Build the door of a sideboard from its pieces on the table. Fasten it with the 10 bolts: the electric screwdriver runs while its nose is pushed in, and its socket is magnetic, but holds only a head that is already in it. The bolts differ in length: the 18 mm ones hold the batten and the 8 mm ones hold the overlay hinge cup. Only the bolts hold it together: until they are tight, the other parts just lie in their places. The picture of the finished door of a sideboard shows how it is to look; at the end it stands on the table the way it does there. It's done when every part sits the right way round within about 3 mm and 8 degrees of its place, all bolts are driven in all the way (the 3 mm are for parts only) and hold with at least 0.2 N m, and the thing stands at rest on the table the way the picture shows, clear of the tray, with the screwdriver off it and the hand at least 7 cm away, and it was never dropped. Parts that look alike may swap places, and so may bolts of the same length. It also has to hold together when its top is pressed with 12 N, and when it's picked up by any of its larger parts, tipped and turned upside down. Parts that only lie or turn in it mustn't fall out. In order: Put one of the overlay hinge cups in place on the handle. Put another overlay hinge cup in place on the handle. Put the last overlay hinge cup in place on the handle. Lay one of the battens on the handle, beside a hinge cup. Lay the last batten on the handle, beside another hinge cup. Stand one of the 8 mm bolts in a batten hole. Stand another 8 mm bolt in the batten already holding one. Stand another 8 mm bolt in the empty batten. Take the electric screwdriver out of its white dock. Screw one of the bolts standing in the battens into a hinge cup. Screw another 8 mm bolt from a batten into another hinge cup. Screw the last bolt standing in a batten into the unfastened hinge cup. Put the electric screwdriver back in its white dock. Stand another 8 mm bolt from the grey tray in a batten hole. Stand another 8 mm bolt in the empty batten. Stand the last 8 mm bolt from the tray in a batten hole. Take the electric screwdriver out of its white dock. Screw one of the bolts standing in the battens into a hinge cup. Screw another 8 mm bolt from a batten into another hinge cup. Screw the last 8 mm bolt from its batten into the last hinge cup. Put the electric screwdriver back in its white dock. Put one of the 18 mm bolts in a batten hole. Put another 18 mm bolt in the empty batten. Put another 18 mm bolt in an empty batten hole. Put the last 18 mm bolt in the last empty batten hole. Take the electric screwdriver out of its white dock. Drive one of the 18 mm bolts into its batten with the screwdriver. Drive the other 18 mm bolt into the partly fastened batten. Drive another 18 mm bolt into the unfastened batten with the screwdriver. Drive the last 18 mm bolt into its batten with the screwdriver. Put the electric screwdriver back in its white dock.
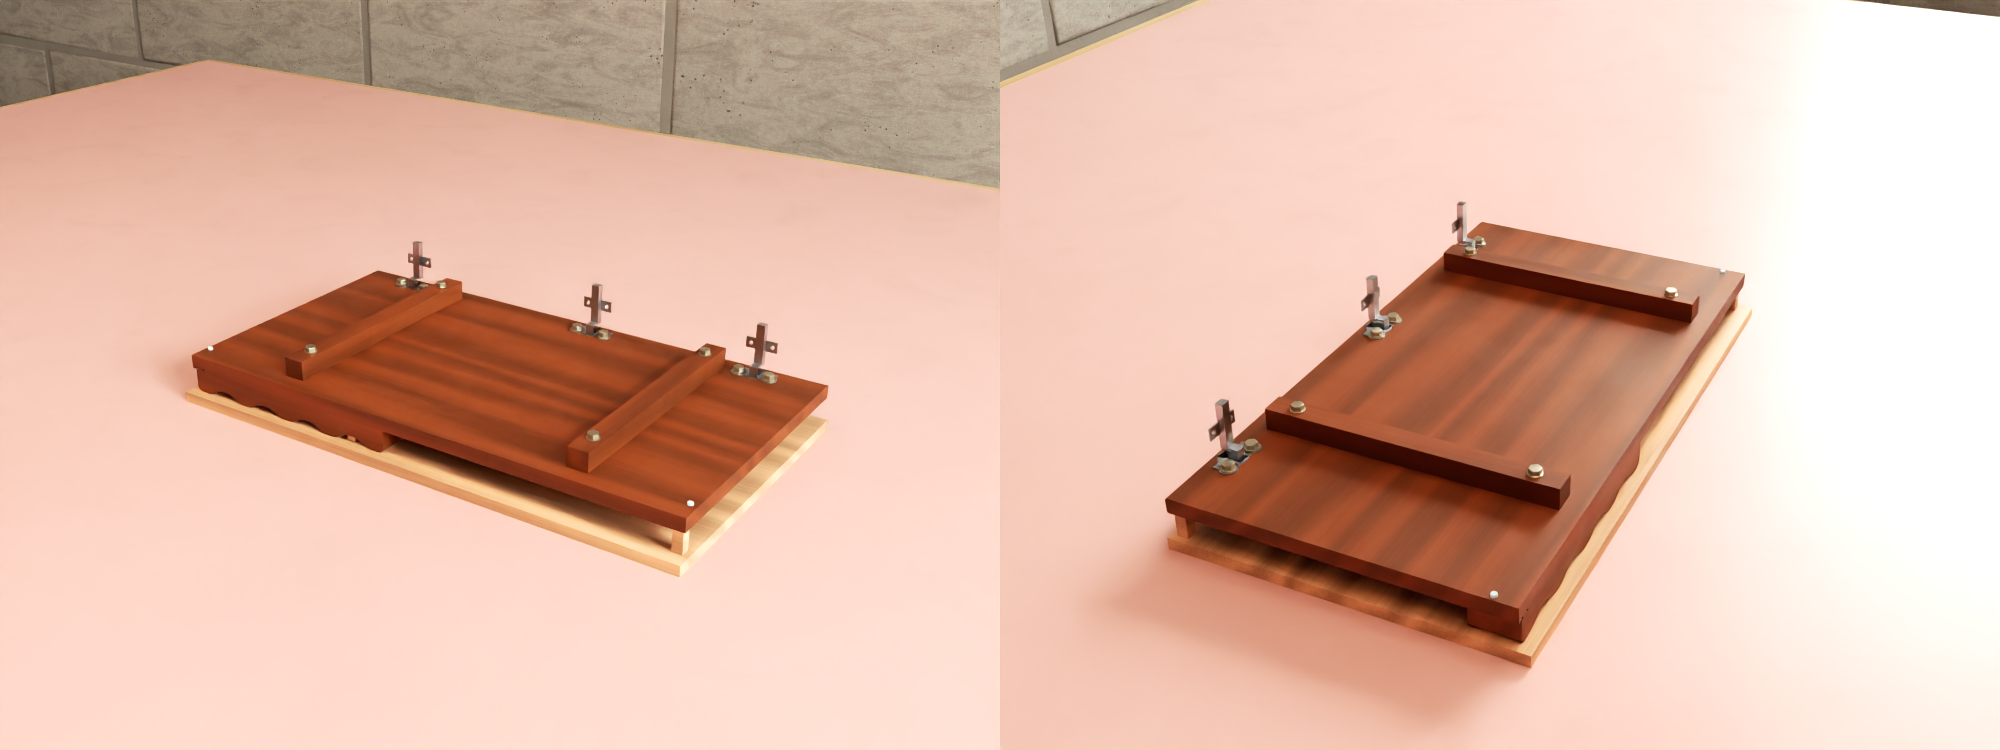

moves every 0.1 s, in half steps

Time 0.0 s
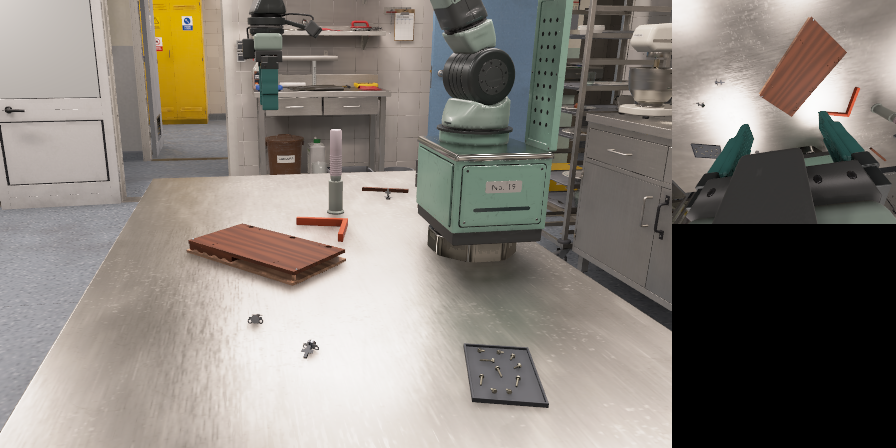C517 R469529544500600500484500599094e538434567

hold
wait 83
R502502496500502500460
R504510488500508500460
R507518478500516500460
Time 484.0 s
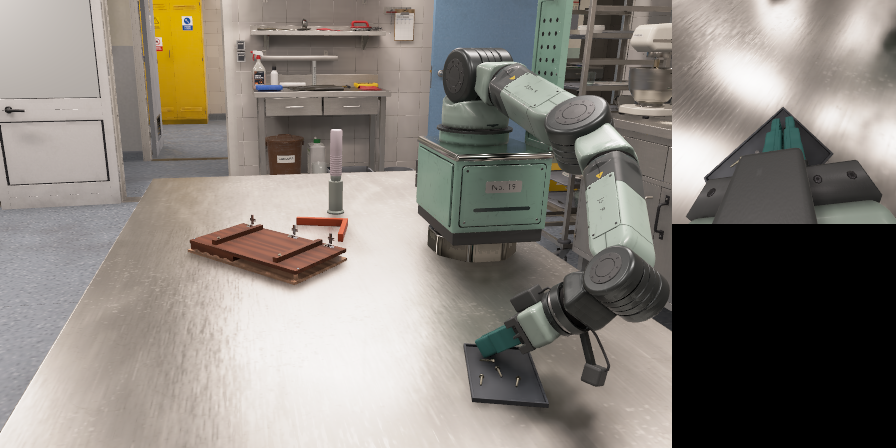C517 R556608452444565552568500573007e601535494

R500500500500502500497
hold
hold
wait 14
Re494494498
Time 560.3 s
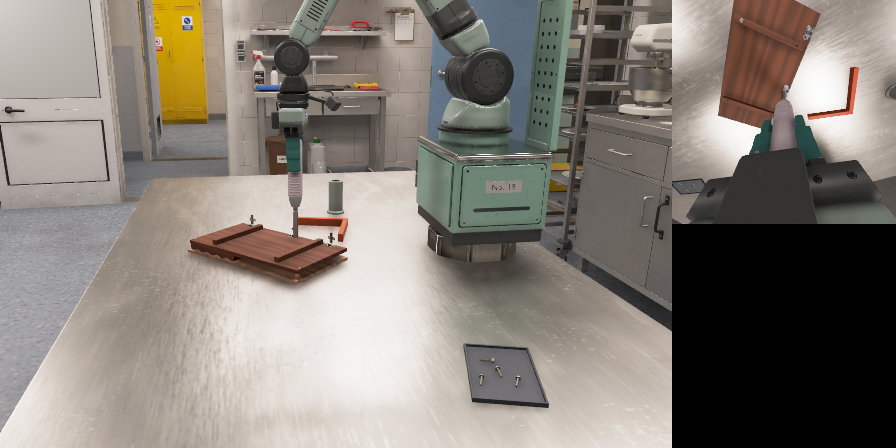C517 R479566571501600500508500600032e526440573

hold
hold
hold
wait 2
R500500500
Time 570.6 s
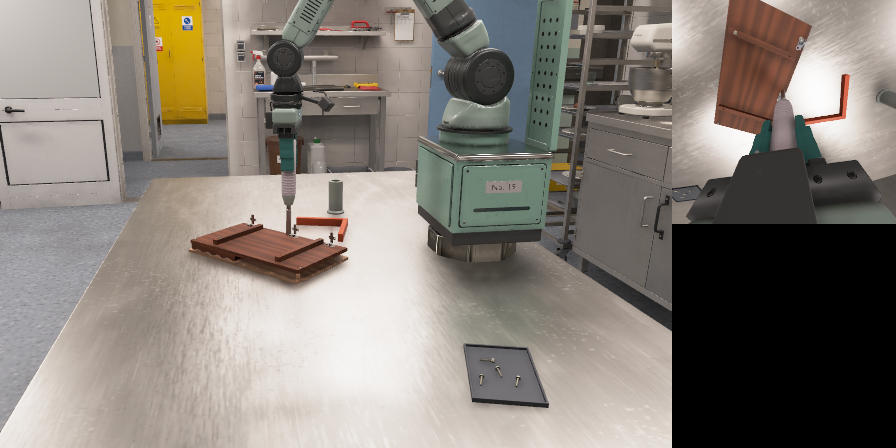C517 R476566575501600503509497600032e524442571

hold
hold
hold
hold
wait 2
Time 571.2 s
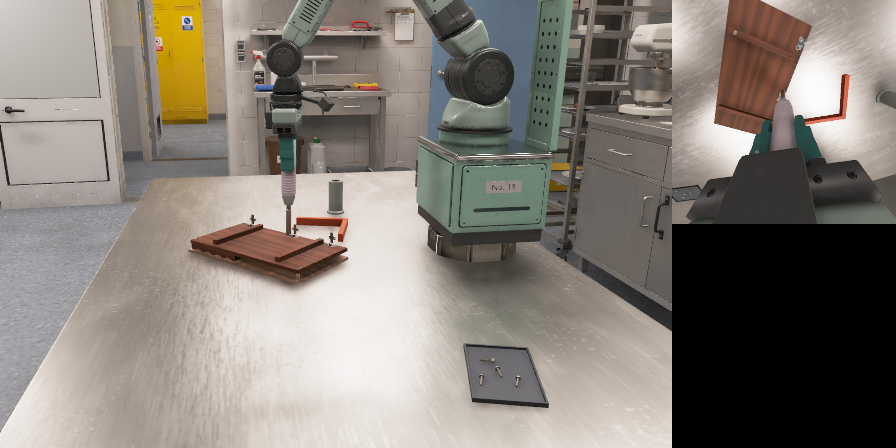C517 R476566575501600503509497600032e524442571

R500506494
hold
hold
hold
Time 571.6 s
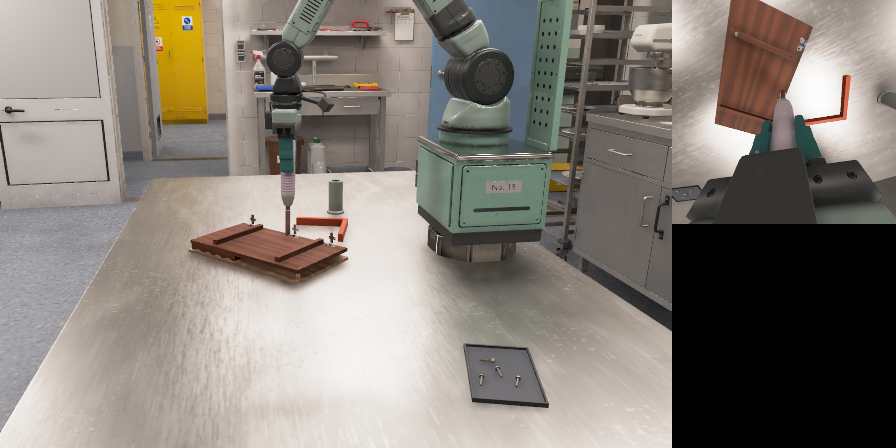C517 R476566575501600502509498600032e524442571

hold
hold
hold
hold
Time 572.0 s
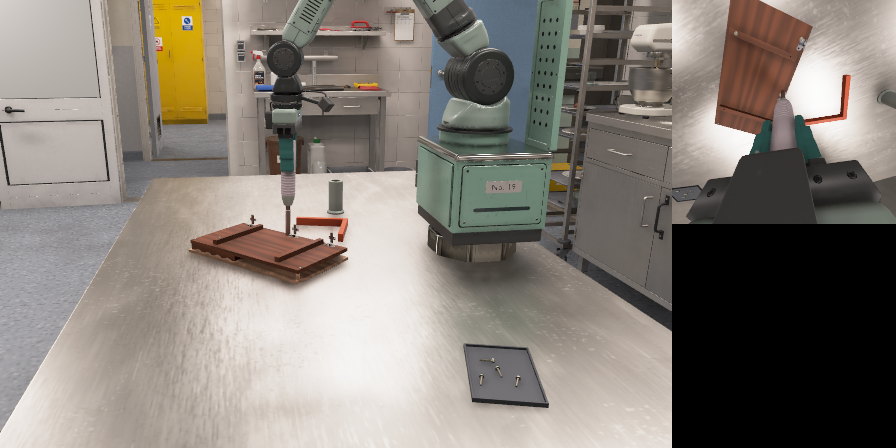C517 R476566575501600503509497600032e524442571

hold
hold
R502506498
hold
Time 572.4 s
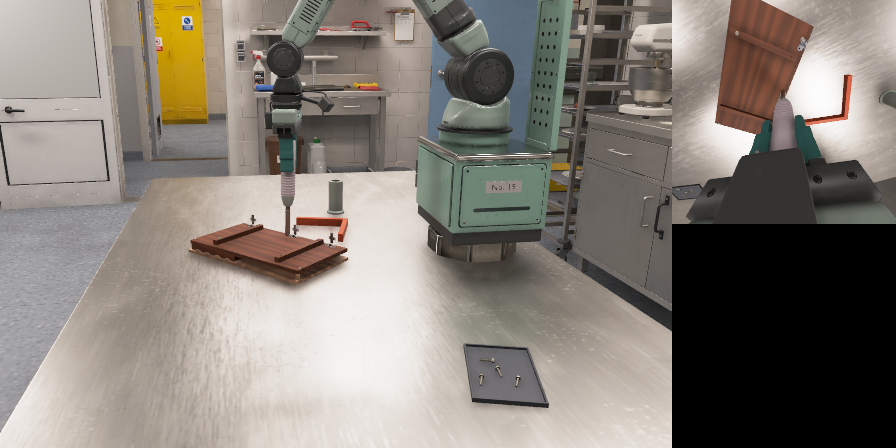C517 R476566574501600501509499600031e524442572

hold
hold
hold
hold
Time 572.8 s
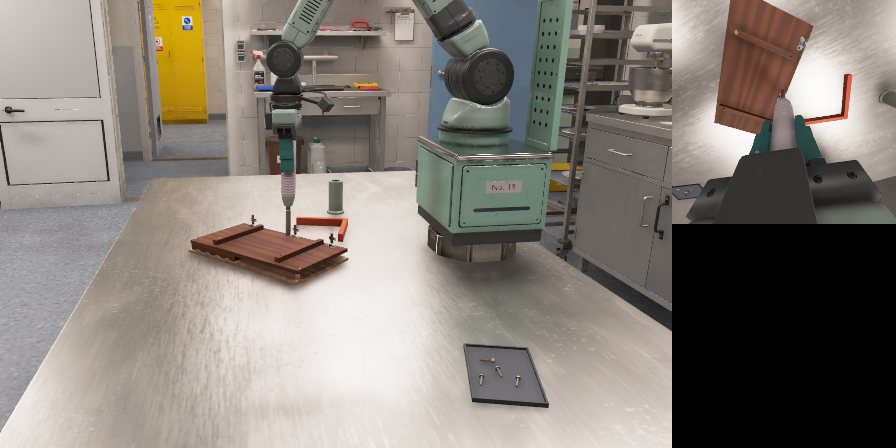C517 R476566574501600501509498600032e524442571

hold
hold
hold
Re495502518
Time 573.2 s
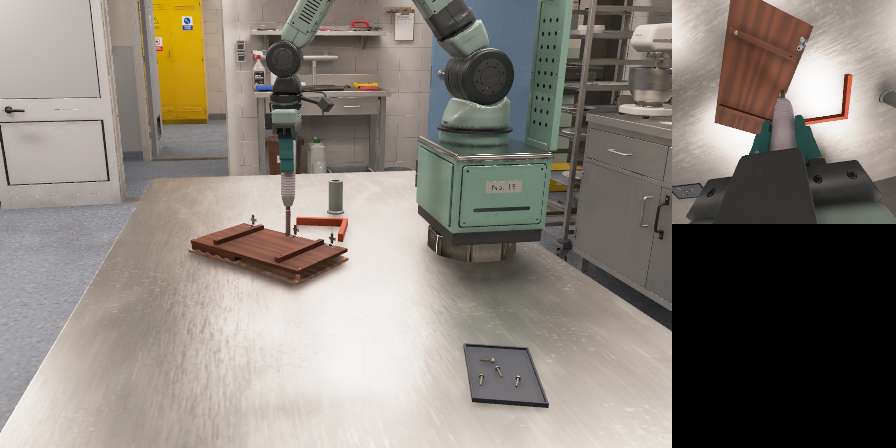C517 R476566574501600501509499600032e524442572

hold
hold
hold
hold
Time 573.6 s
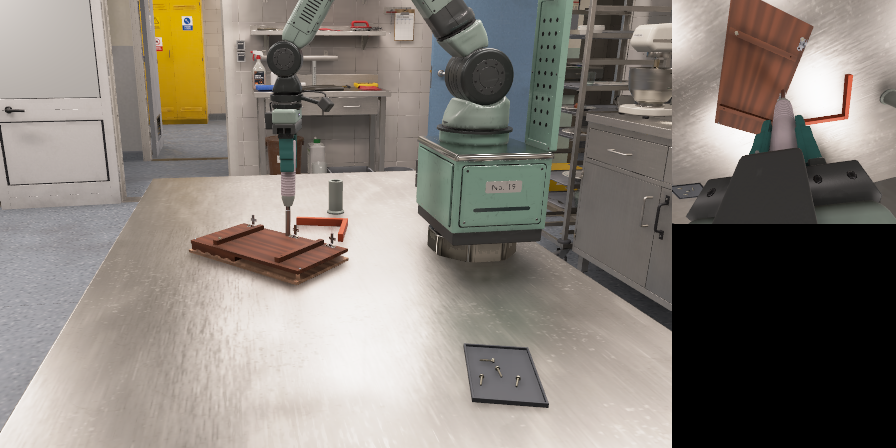C517 R476566574501600501509499600032e524442574

hold
hold
hold
R502506498
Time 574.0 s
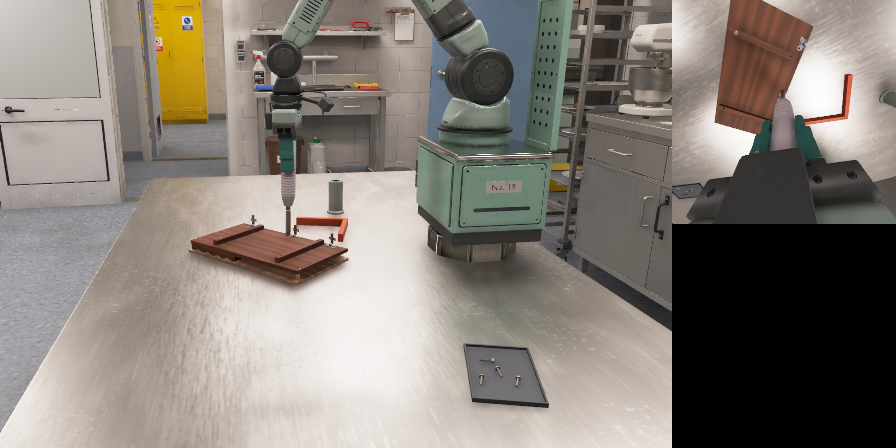C517 R476566574501600501509499600032e524442573

hold
hold
hold
hold
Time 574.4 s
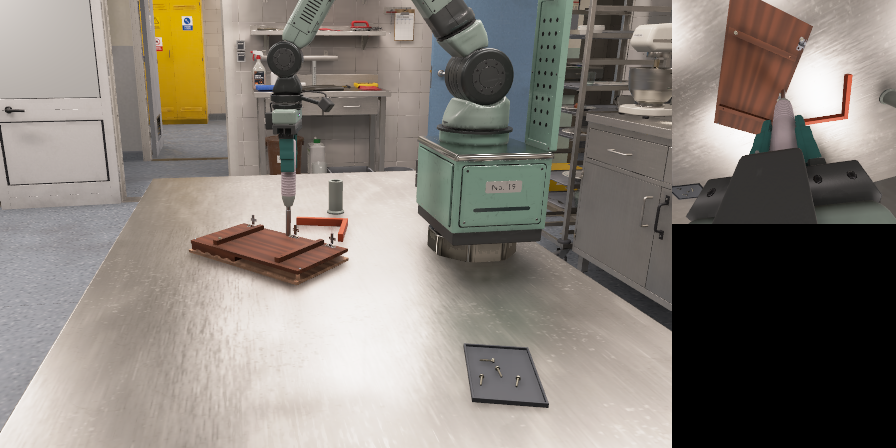C517 R476566574501600501509499600032e524442573

hold
hold
hold
hold
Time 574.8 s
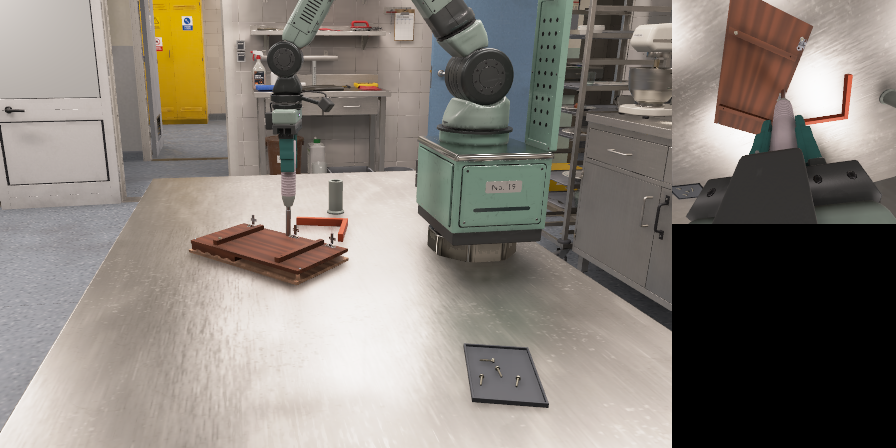C517 R476566574501600501509499600032e524442573

hold
hold
hold
hold
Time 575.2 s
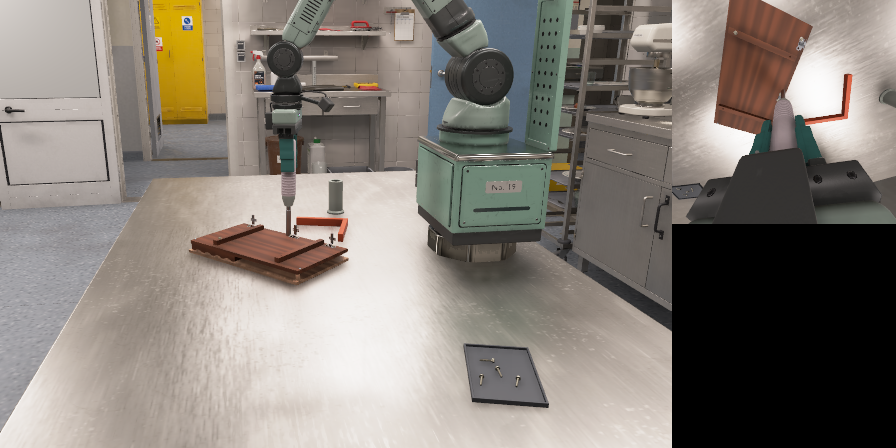C517 R476566574501600501509499600032e524442573

hold
hold
hold
hold
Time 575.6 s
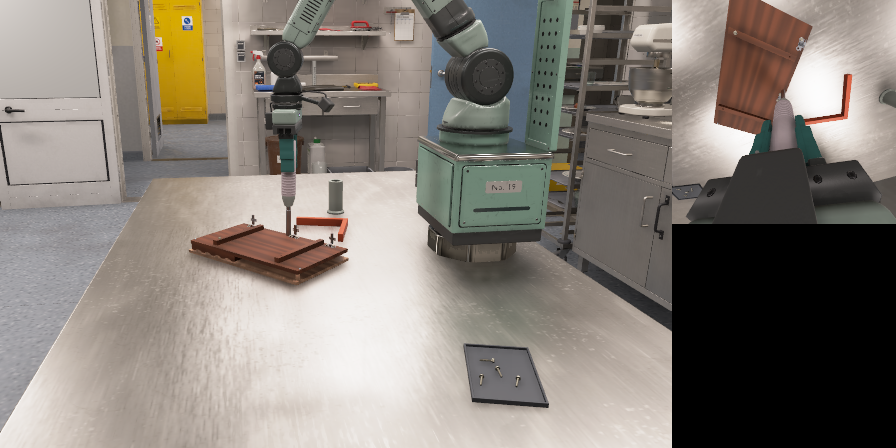C517 R476566574501600501509499600032e524442573

hold
R500504498
hold
hold
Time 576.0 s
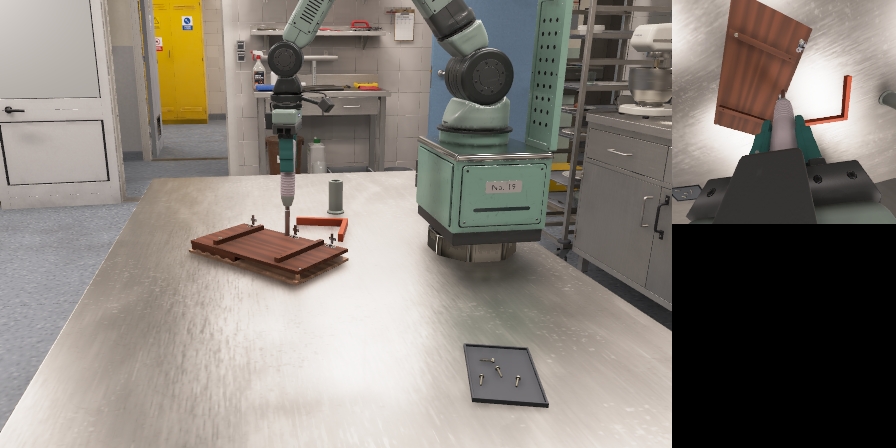C517 R476566574500600501508499600031e524442573

hold
R500508500
R500506498
hold
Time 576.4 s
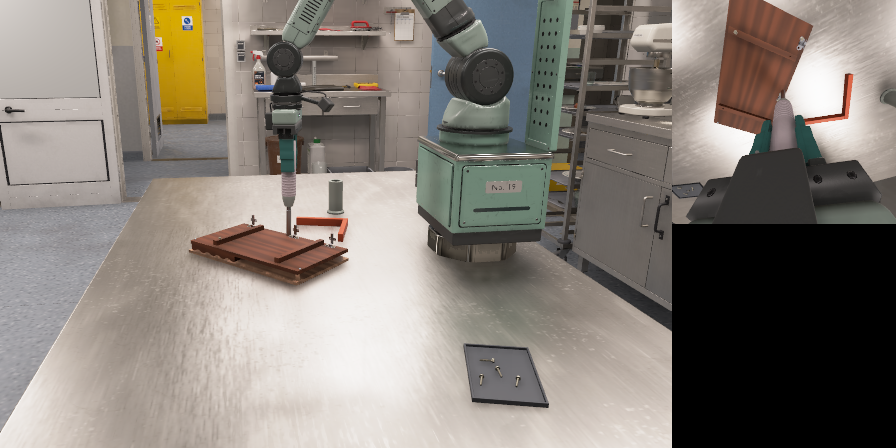C517 R476566574502600501509499600032e524442574

hold
hold
hold
hold
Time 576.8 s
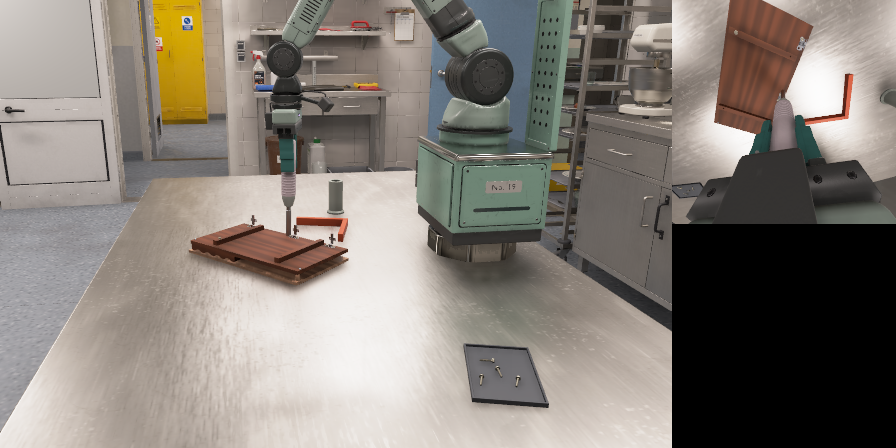C517 R476566574502600501509499600032e524442574

hold
hold
hold
hold
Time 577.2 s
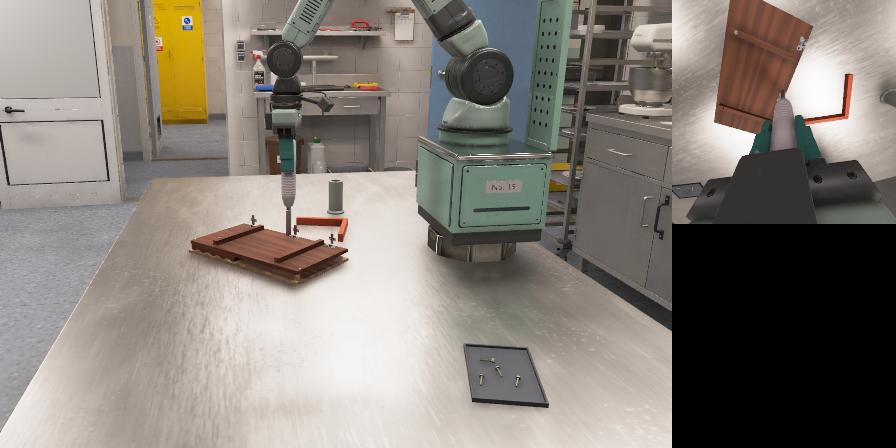C517 R476566574501600501509499600032e524442573

hold
hold
hold
hold
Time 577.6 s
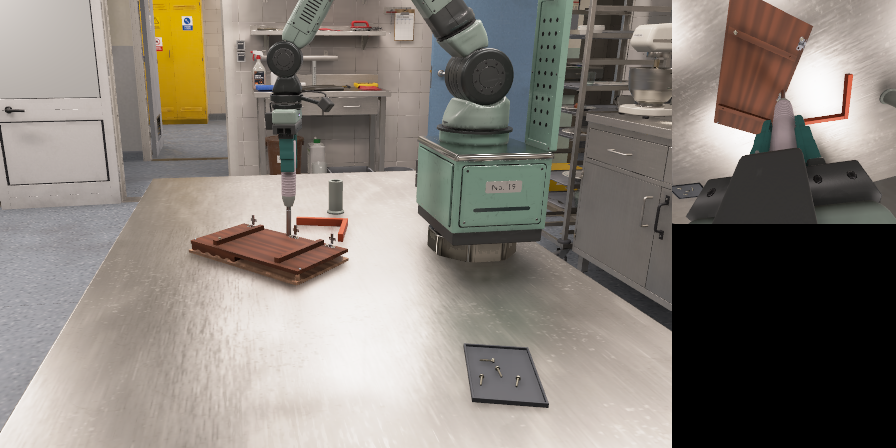C517 R476566574501600501509499600032e524442573

hold
hold
hold
hold
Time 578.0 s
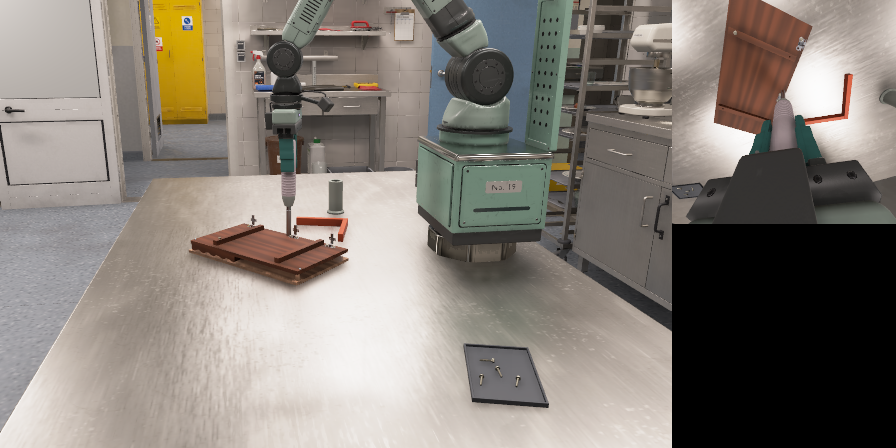C517 R476566574501600501509499600032e524442573

hold
hold
hold
hold
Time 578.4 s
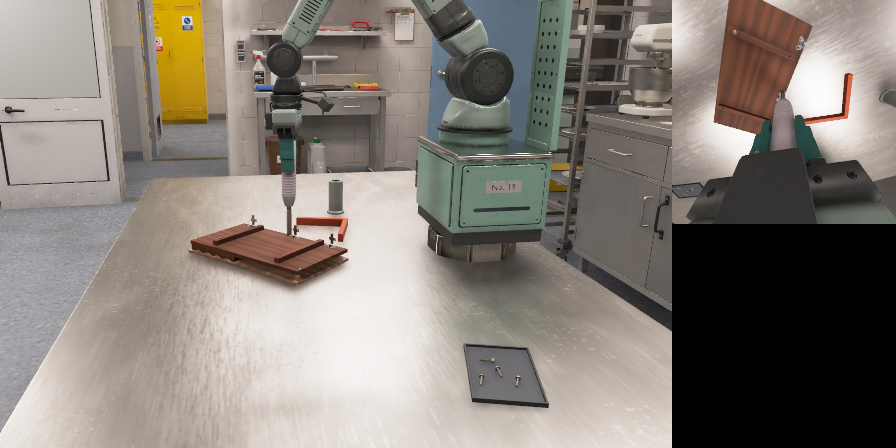C517 R476566574502600501509499600032e524442573

hold
hold
hold
hold
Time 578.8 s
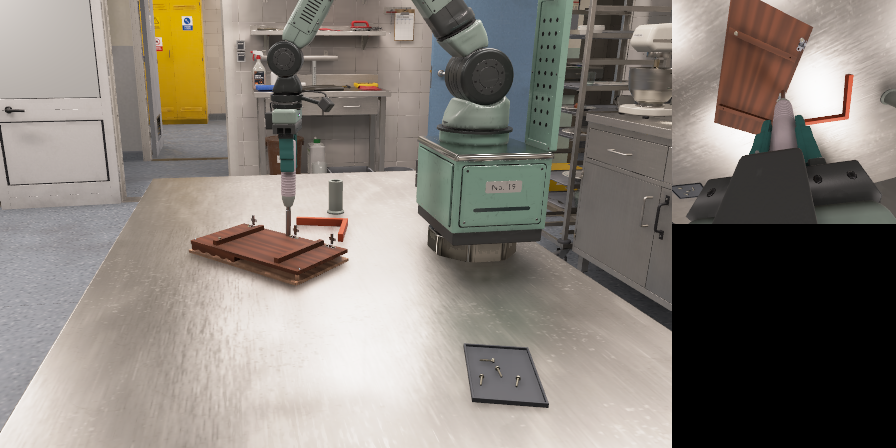C517 R476566574501600501509499600032e524442574

hold
hold
hold
hold
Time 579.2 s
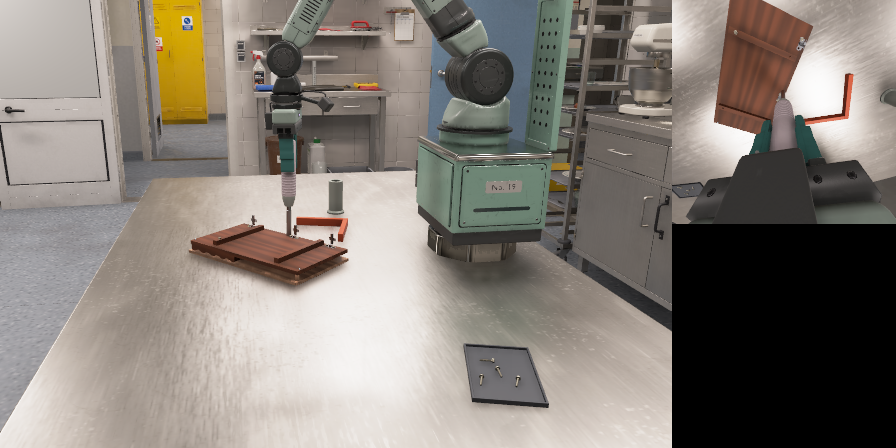C517 R476566574502600501509499600032e524442574

hold
hold
hold
hold
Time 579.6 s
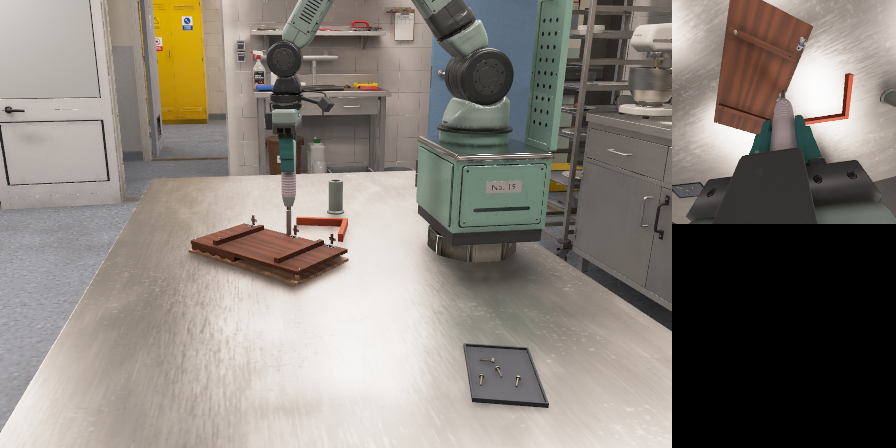C517 R476566574502600501509499600032e524442574

hold
hold
hold
hold
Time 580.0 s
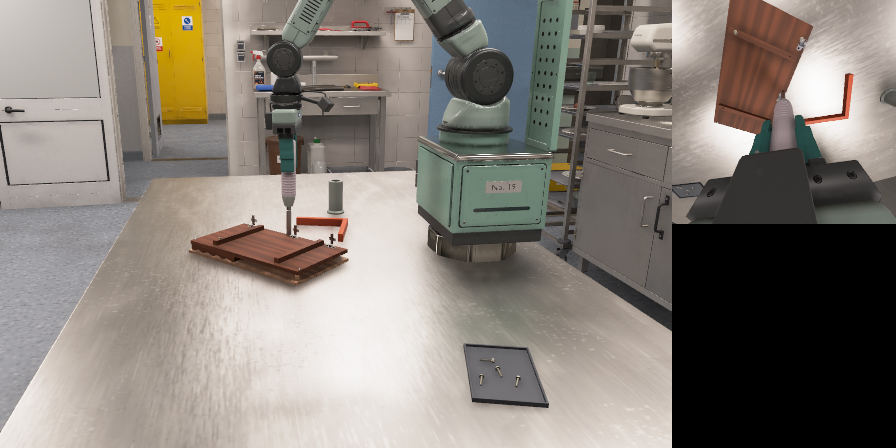C517 R476566574502600500509499600032e524442574

hold
hold
hold
hold
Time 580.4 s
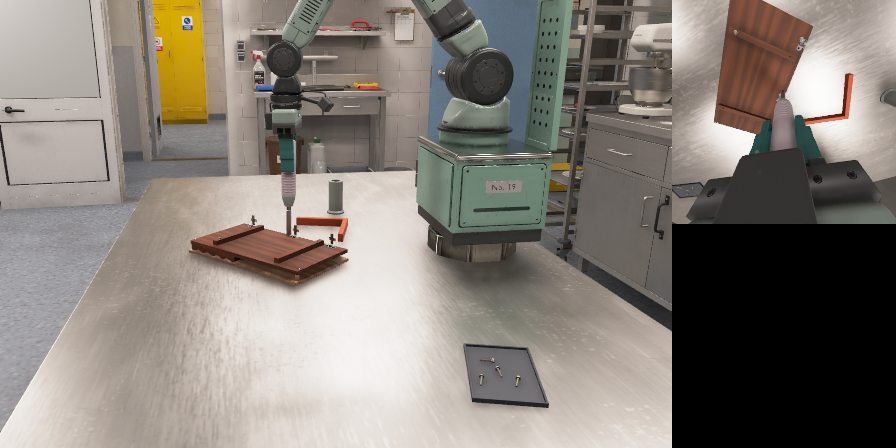C517 R476566574502600500509499600032e524442574

hold
R500502500
R500500500
R500498500
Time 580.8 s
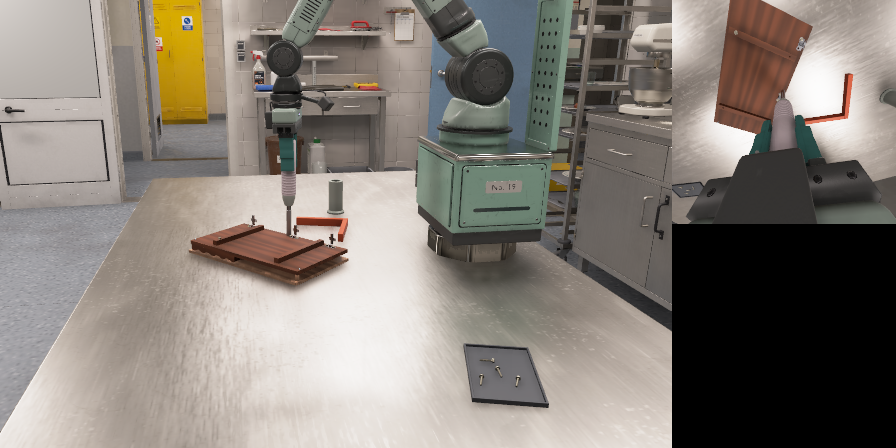C517 R476566574502600500509499600032e524442574

R500498498
R500496498
R500496500
R500496500
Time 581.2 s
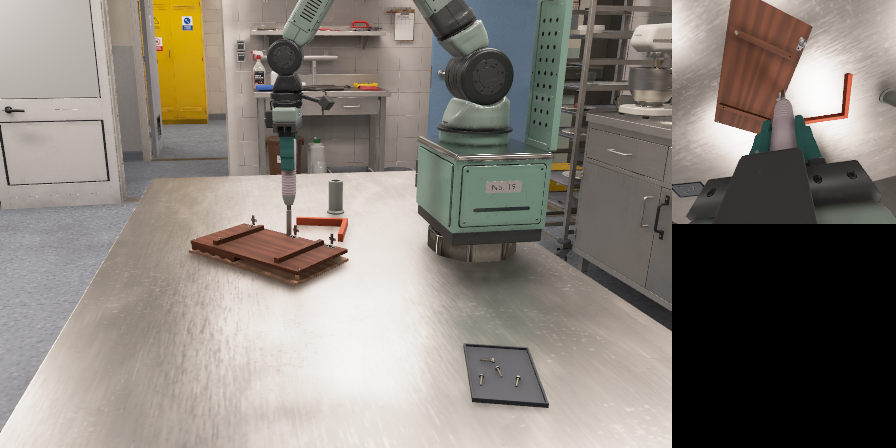C517 R476565574501600500509500600032e524441574

hold
hold
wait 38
R500494500
R500486500
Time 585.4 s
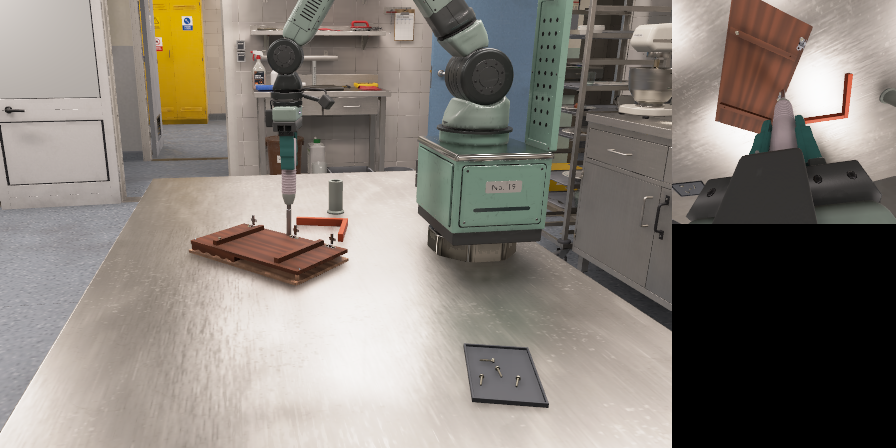C517 R476565574501600500509500600032e525441574

R500478500
R500476500
R500478496
R500486488500498498500
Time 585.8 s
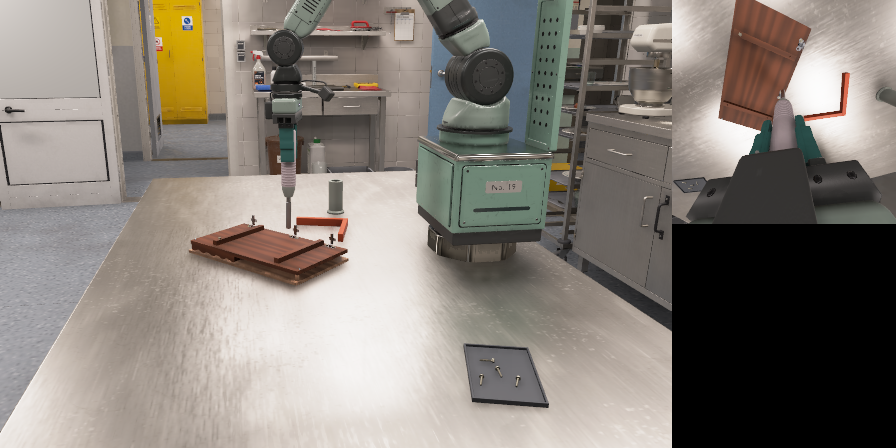C517 R476561574501600500509500600032e528439574

R503496486
R500506492
R500512498
hold
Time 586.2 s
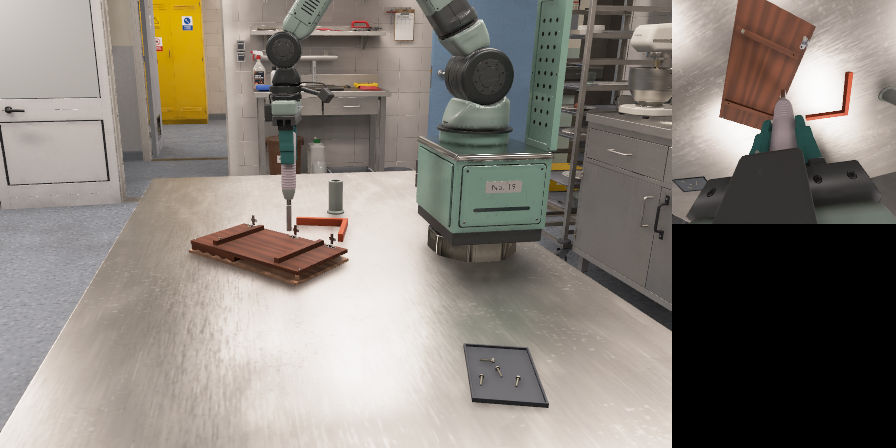C517 R476562572502600500508500600032e527440573

hold
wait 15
R502500500
R504504500
R504506500
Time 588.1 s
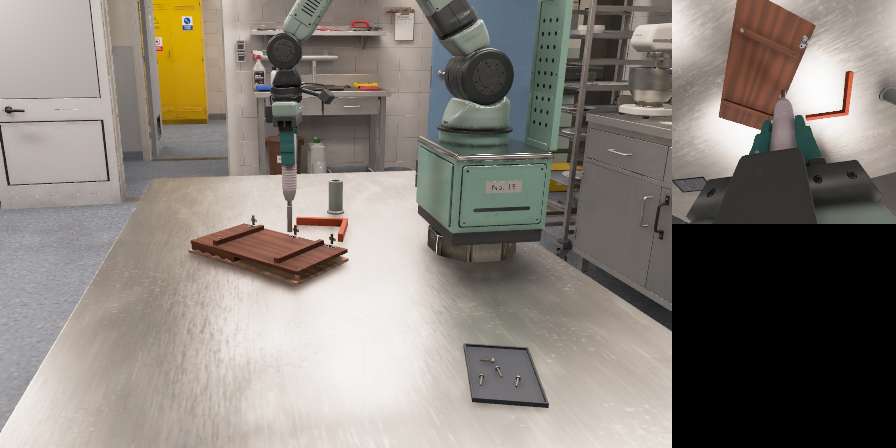C517 R477563572502600500508500600032e526440573

R502506500
R500504502
R500504502
R500502500
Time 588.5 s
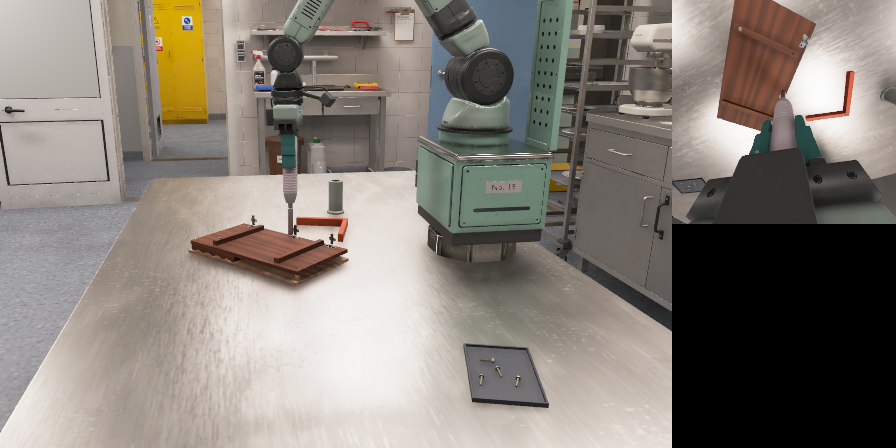C517 R477564572502600500508500600032e526441573

R500502500
R500502500
R500502500
hold
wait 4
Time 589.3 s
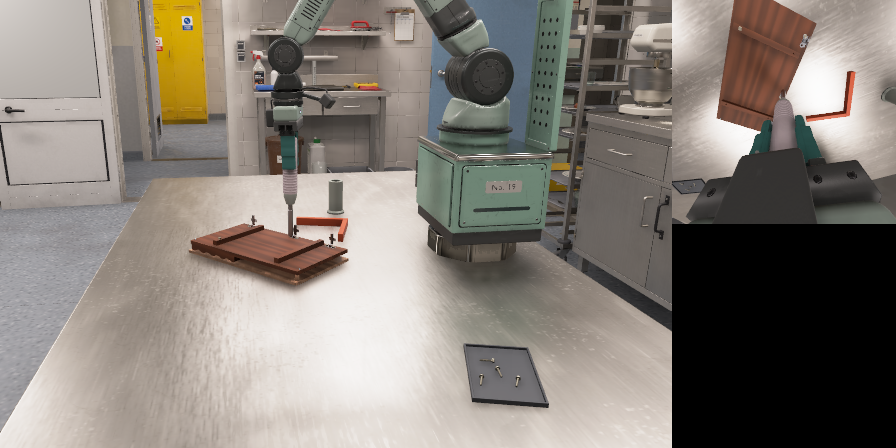C517 R477565572502600500508500600032e525441573

hold
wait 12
R500502500
R500504500
R500506500
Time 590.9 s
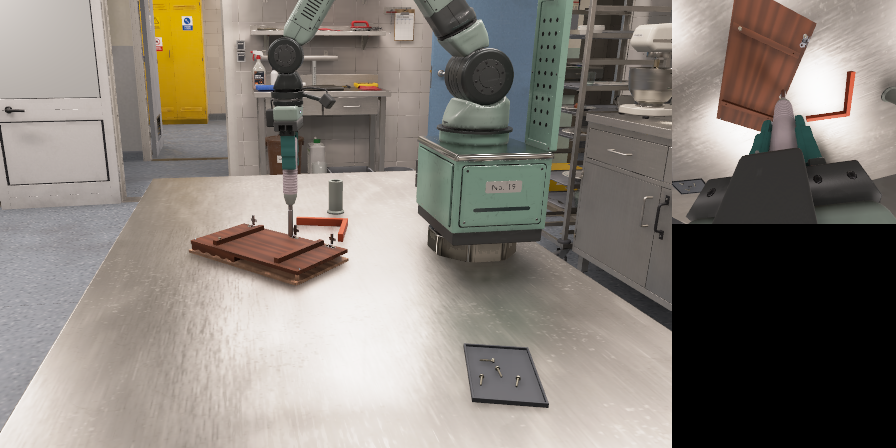C517 R477565572502600500508500600032e525441573

R500508500
hold
R500506500
hold
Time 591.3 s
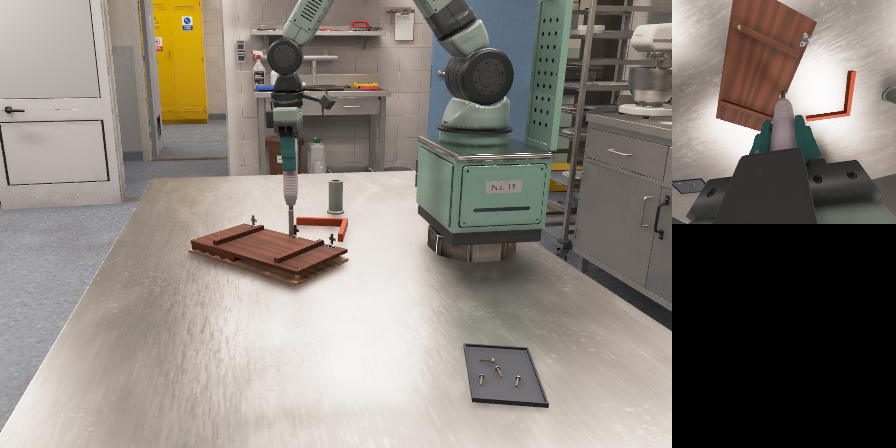C517 R477565572503600500508500600032e525441573

hold
hold
R500500502
hold
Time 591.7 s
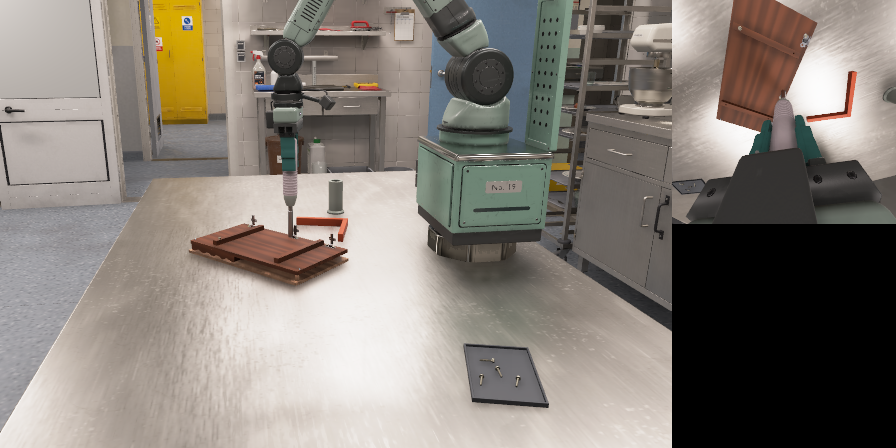C517 R477565572502600500508500600032e525441573

hold
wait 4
R500504500
hold
R500506500
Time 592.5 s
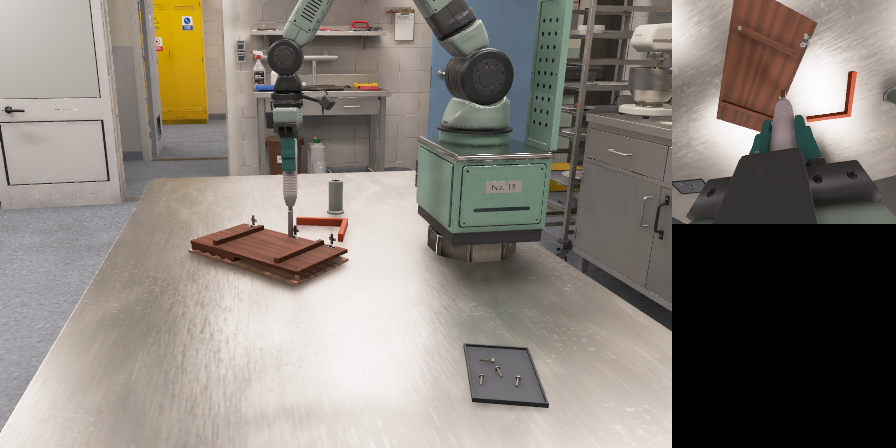C517 R477565572502600500508500600032e525441573

hold
hold
R500504500
hold
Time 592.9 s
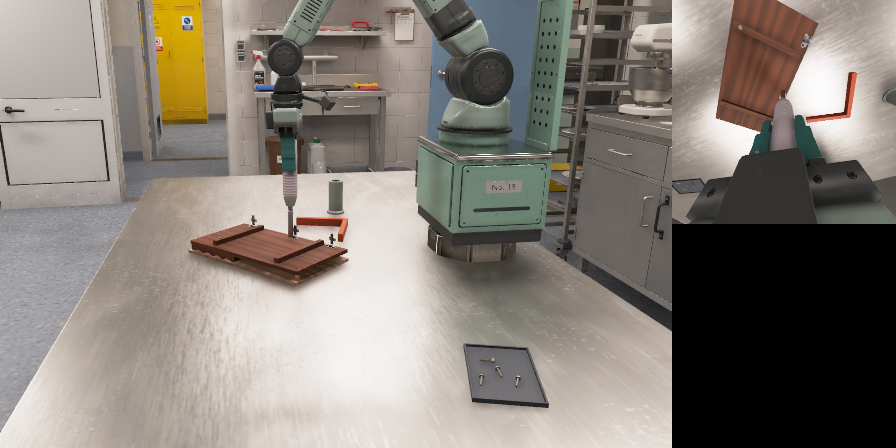C517 R477566572502600500507500600032e524442573

hold
hold
R500506500
hold
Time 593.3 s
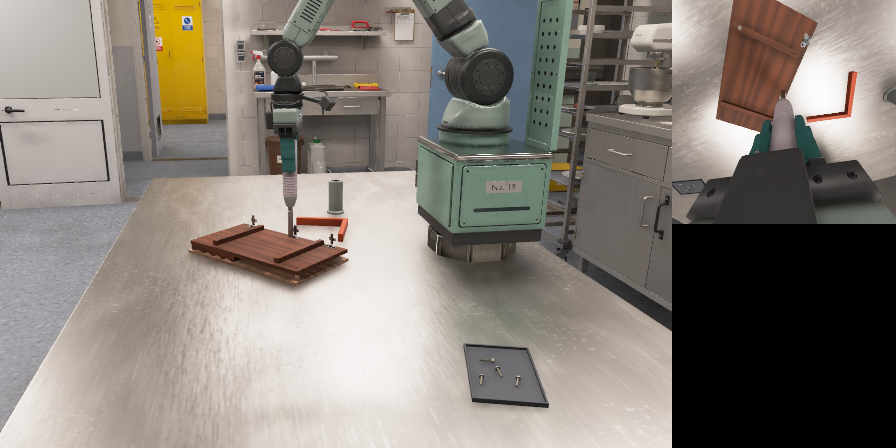C517 R477566572502600500508500600032e524442573

R500504500
hold
hold
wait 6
R500502502
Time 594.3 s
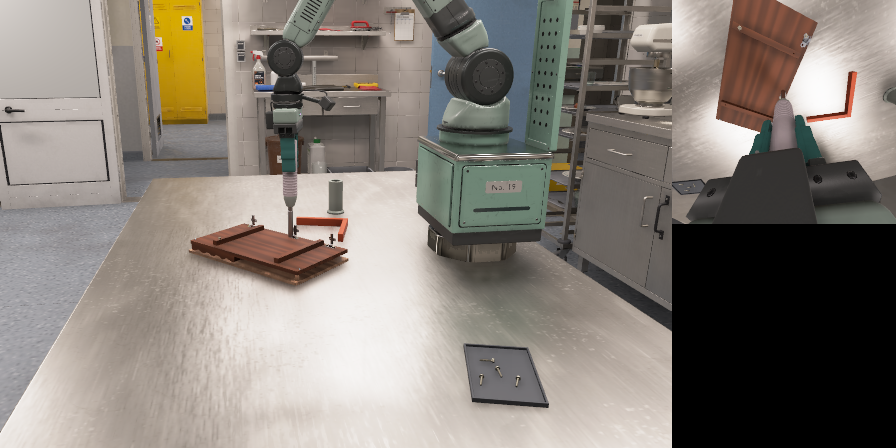C517 R477566572502600500508500600032e524442573

R500500502
R496500498504500498500
R492500490510500494500
R485502481516500491500
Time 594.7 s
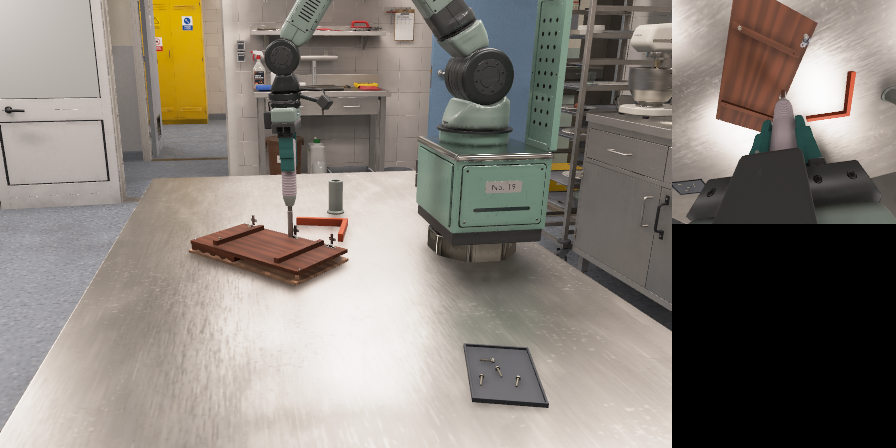C517 R476565571505600502508497600032e524442571

R481504475521500487500
R477506471523500483500
R477508469523500483500
R477510471523500485500
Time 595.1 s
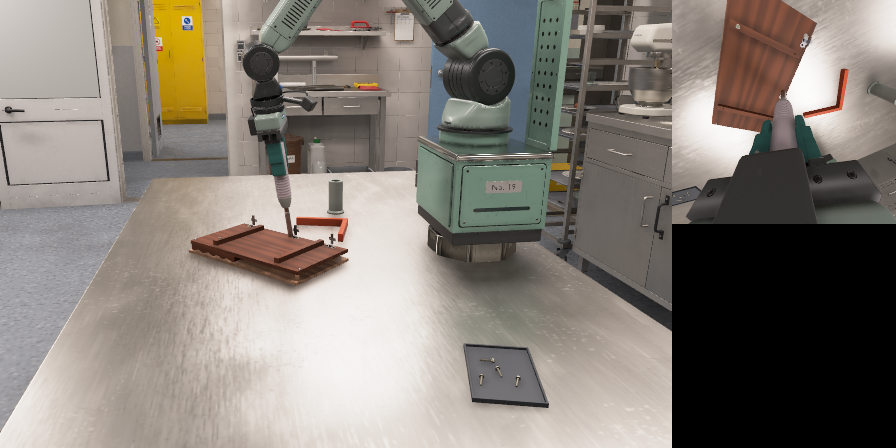C517 R472566566516597517507482598032e518449560

R479512471523500485500
R481512475519500487500
R485510479516500489500
R490506490508500494500
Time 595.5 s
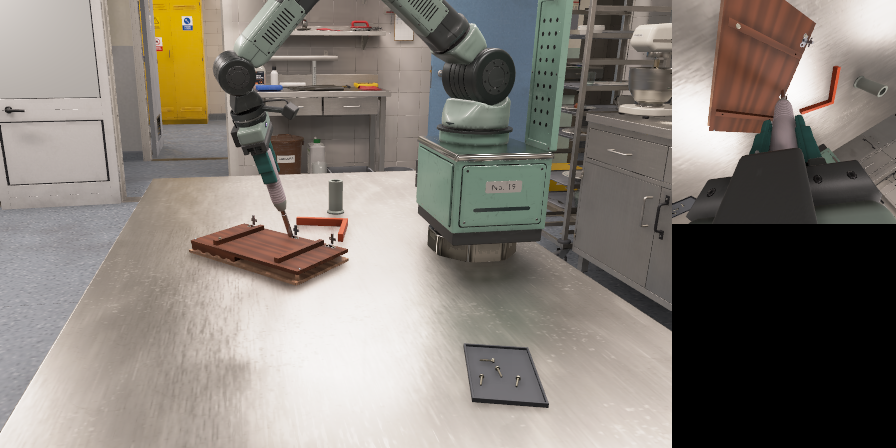C517 R468568560526592531504467594032e512459551

R494500496504500498500
R496496498
R498494498
hold
